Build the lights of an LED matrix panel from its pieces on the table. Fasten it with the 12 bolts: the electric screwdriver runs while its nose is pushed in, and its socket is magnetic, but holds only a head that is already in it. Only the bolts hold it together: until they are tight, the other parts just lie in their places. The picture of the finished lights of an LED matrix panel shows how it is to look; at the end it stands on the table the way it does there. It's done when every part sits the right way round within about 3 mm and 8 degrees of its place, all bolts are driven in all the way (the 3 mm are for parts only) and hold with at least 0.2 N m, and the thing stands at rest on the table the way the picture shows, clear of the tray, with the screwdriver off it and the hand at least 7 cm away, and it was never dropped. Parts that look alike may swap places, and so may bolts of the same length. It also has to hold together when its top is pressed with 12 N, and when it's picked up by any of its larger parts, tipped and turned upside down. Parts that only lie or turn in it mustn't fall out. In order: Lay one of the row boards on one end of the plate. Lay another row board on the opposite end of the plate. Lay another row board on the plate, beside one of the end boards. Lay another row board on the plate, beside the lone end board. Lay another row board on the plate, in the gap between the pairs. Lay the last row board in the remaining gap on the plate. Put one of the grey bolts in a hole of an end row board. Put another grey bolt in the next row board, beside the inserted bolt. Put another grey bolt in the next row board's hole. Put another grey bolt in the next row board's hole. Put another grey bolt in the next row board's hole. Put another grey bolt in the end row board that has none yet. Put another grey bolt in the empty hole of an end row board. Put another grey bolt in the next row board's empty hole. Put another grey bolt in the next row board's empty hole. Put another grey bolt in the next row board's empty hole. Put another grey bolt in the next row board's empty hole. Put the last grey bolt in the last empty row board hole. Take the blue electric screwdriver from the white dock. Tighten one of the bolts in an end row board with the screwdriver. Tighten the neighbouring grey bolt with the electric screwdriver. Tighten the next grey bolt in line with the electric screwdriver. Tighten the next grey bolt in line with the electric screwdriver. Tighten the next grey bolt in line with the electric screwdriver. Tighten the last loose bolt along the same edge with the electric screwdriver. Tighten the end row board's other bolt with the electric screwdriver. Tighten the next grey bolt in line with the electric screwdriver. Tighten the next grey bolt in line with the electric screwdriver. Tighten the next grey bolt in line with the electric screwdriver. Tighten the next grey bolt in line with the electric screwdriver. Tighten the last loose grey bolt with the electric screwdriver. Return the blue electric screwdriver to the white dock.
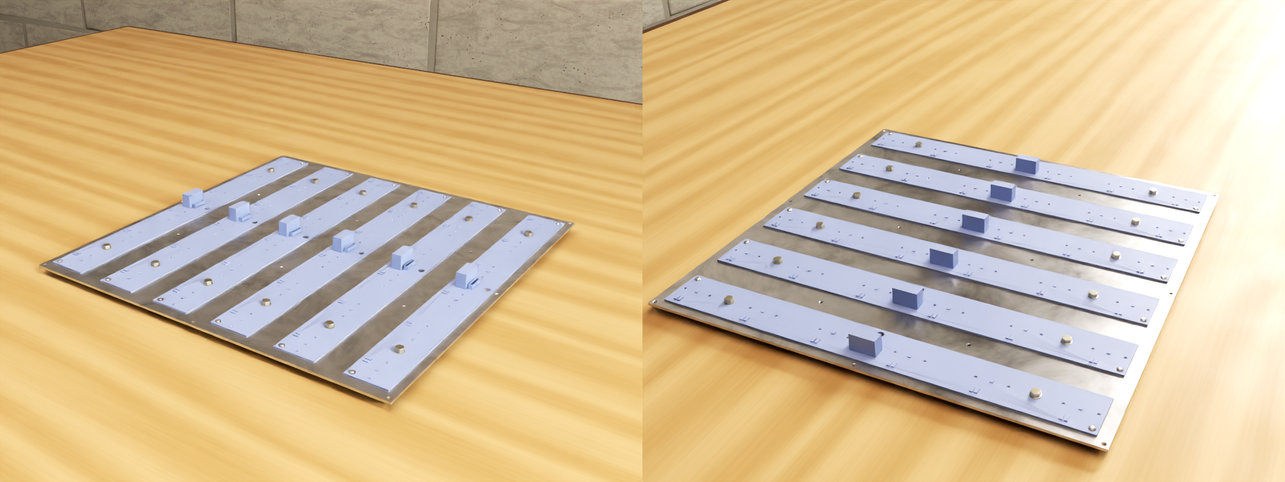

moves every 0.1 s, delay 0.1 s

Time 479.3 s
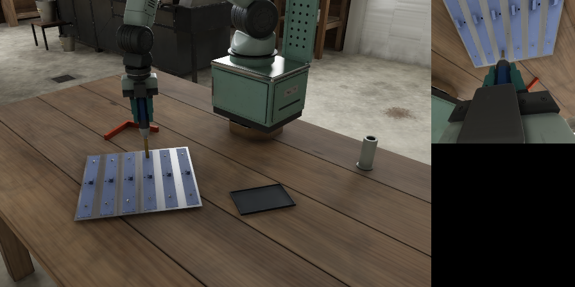C529 R446620500501600499402500482031e471492534

hold
hold
hold
hold
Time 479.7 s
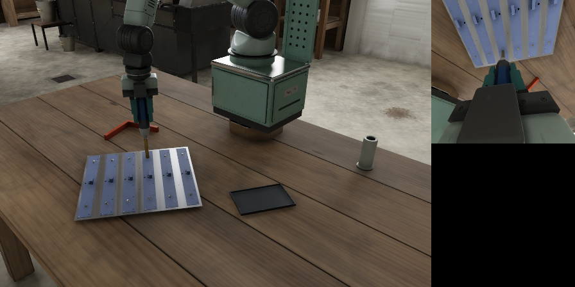C529 R446620500501600499401500483031e471492534

hold
hold
hold
hold
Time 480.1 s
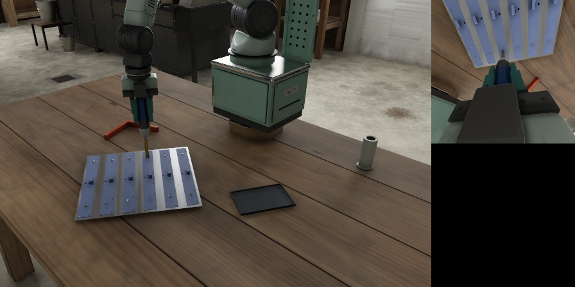C529 R446620500501600499401500483031e471492534

hold
hold
hold
hold
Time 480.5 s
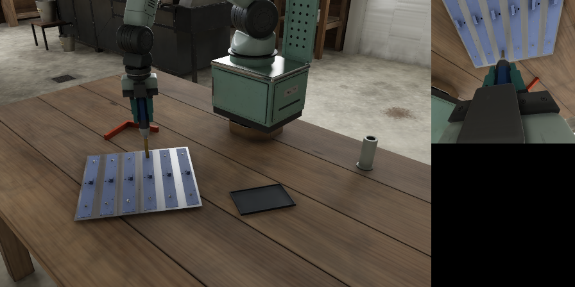C529 R446620500501600499401500483031e471492534

hold
hold
hold
hold
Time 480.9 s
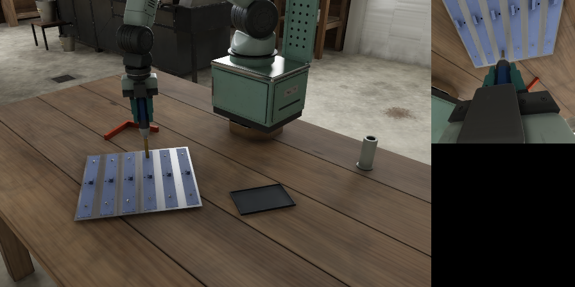C529 R446620500501600499401500483031e471492534

hold
hold
hold
hold
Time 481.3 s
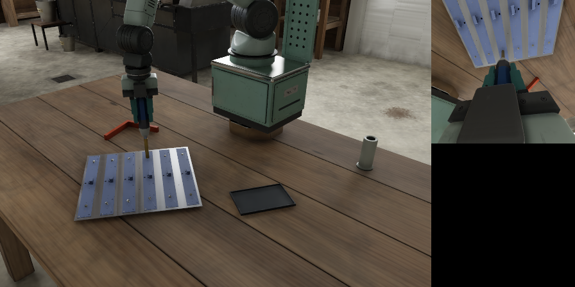C529 R446620500501600499401500483031e471492534

hold
hold
hold
hold
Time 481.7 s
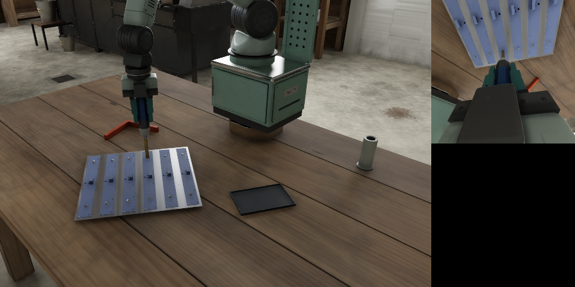C529 R446620500501600499401500483031e471492534

hold
hold
hold
hold
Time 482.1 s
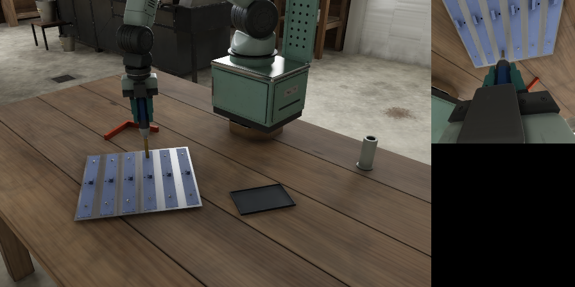C529 R446620500501600499401500483031e471492534

hold
hold
hold
hold
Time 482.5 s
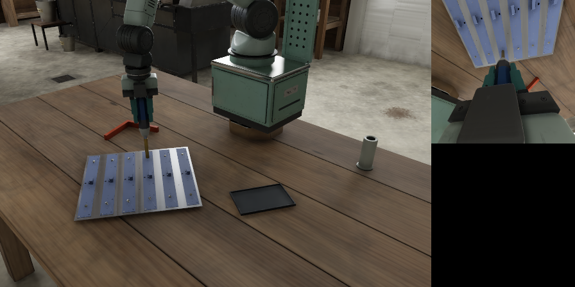C529 R446620500501600499401500483031e471492534

hold
hold
hold
hold
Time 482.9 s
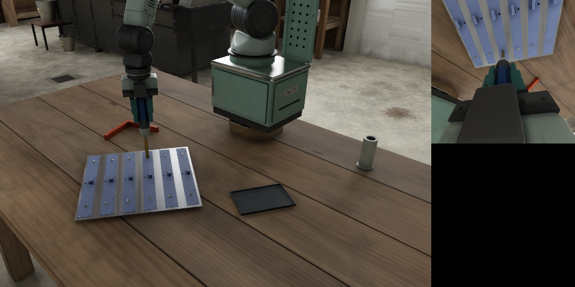C529 R446620500501600499401500483031e471492534

hold
hold
hold
hold
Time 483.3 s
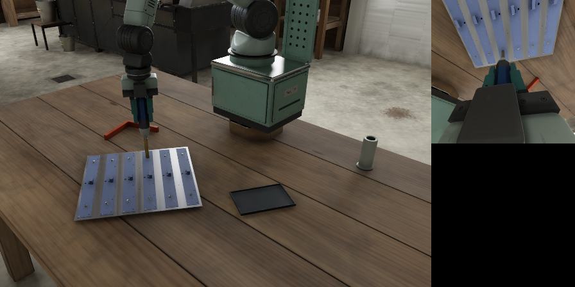C529 R446620500501600499401500483031e471492534

R499500501501500498500
R496497501501500496500
R492499500501500492500
R487501499502500489500
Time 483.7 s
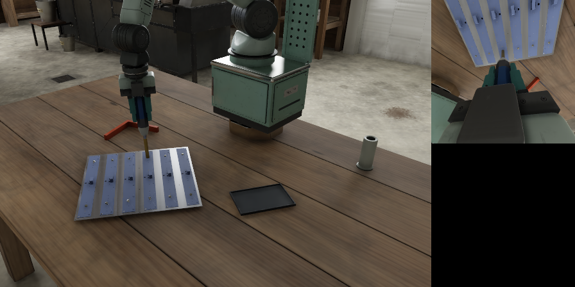C529 R445619500505600500402505483031e469492536

R483502499502500486500
R482502499502500485500
R481503498502500485500
R482503498502500486500
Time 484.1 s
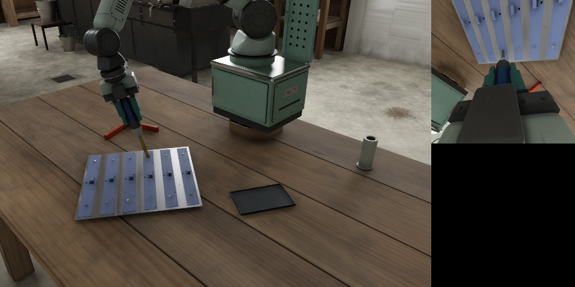C529 R438620499528596503405528483031e458503541

R485503498501500487500
R488504499501500489500
R493502499500500493500
R496499499
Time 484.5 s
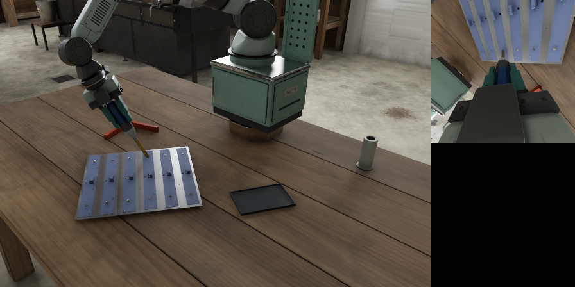C529 R432622499545589505412545484031e449516541

R497494498501500501500
R496491497502500504500
R494490492504499507500
R493492487507498510500
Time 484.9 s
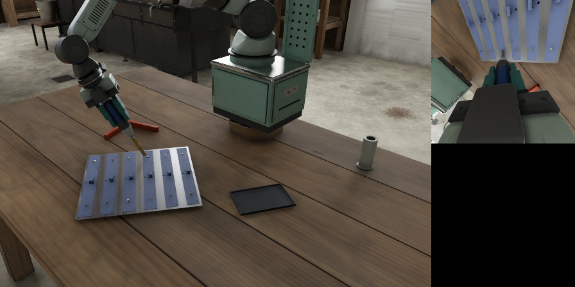C529 R430620498542591506411542485031e449516540

R494495486508498510500
R495496488507498509500
R496498492505499506500
R498500495503499503500
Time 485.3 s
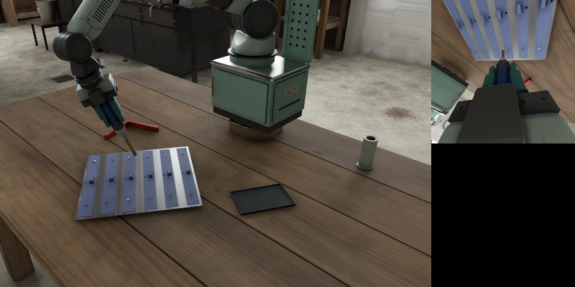C529 R428618492529594517406531486031e454513531

R499501499
hold
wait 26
R499499500
R494500500
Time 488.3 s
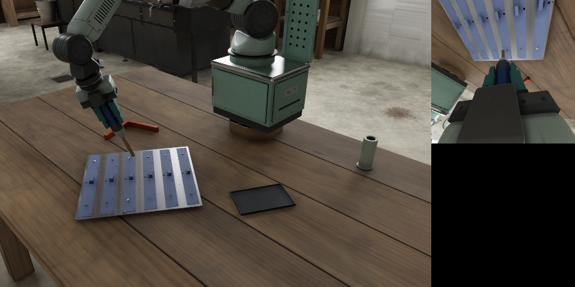C529 R427618491527594519406530486031e455514529

R491501500499500501500
R493501501
R496502501
R499502500
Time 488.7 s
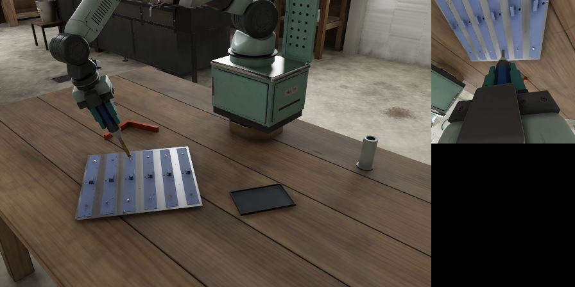C529 R425619491527595518405529485031e454515529

R500502500
hold
R499500500
R499501499
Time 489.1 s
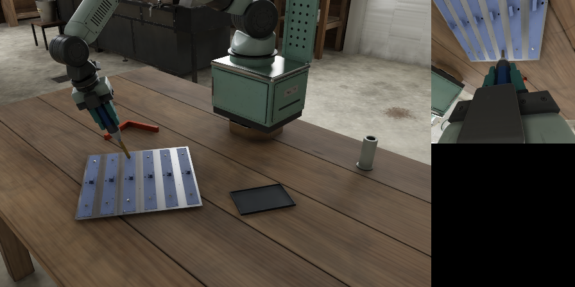C529 R424620492527595518405529486031e453516529

hold
hold
hold
R501498501499500502500
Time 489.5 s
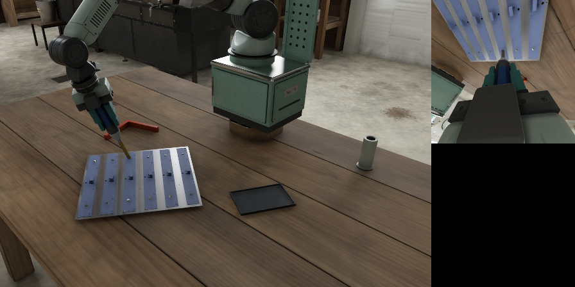C529 R424620491527595518406530486031e453516529

R503497503497500504500
R504497504497500504500
R504497504497500504500
R504497503497500504500
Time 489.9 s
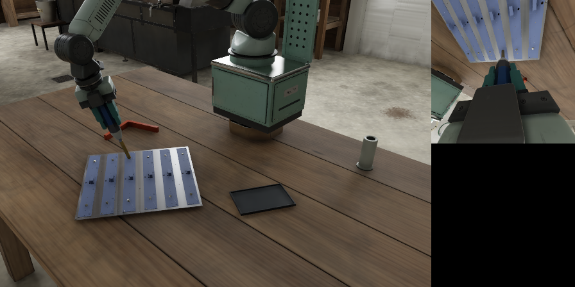C529 R426620493523596515404525485031e455511531

R504497503498500504500
R505498503498500504500
R505498503497500504500
R505498504497500504500
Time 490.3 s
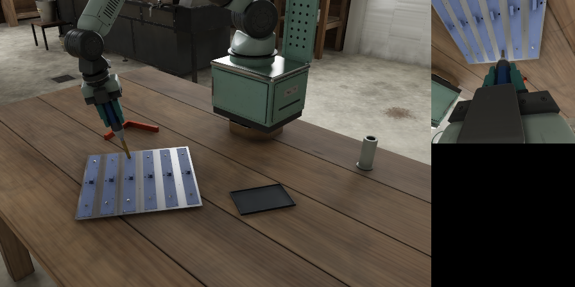C529 R428619494516598511403518484031e458506533

R506498504497500504500
R506498503498500503500
R505498503498500503500
R504498503498500503500
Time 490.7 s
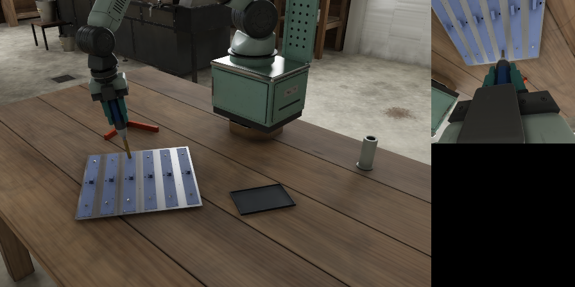C529 R430619495511599507402512483031e460502535

R503498502498500502500
R502498502498500502500
R502498502
hold
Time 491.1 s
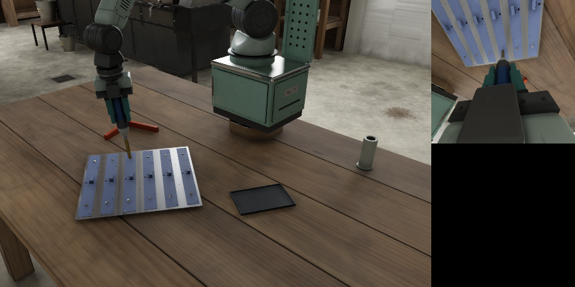C529 R431618496507600504402507483031e463499536

R500500501500500500500
hold
R500499500
hold
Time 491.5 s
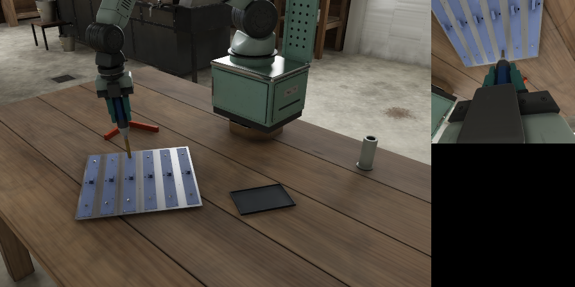C529 R431618497506600503402507483031e463499537

hold
hold
hold
hold
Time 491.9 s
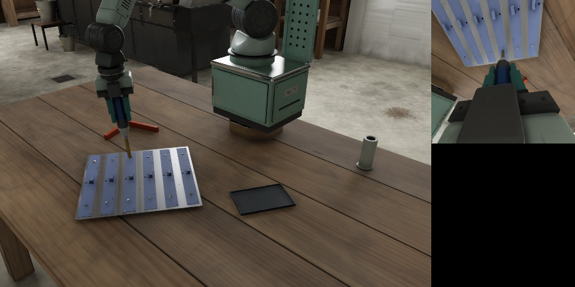C529 R431618497506600503402507483031e463499536

hold
hold
hold
hold
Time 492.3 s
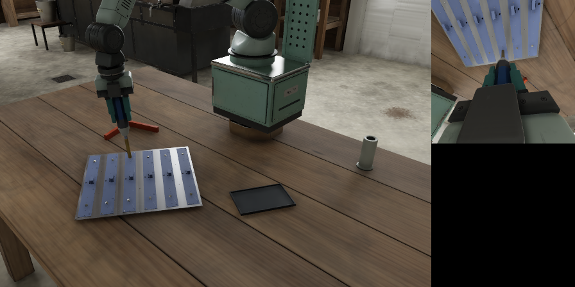C529 R431618497506600503402507483031e463499536

hold
hold
hold
R501500501500500501500
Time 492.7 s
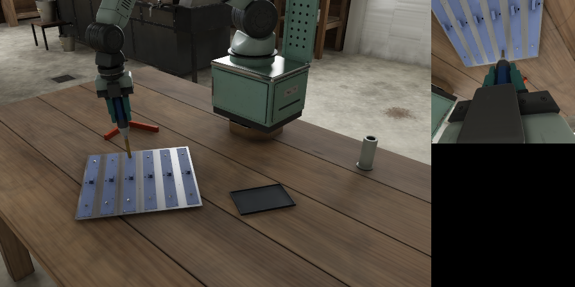C529 R431618497506600503402507483031e463499536

R501501501
R502501501499500501500
R502502501499500501500
R502503502499500501500
